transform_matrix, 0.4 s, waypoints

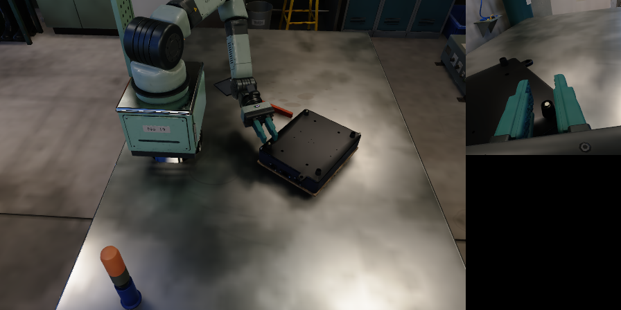R 314 -58 99, 40 -91 -15, -92 -40 -1, 26. Camera 266 -872 831, -5 70 -71, 100 7 -1
matrix: 0.053 -0.917 0.396 0.314 -0.141 -0.400 -0.906 -0.058 0.989 -0.008 -0.150 0.099; gripper: 0.026

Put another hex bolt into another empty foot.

matrix: -0.025 -0.953 0.301 0.316 -0.201 -0.291 -0.935 -0.026 0.979 -0.084 -0.185 0.133; gripper: 0.030
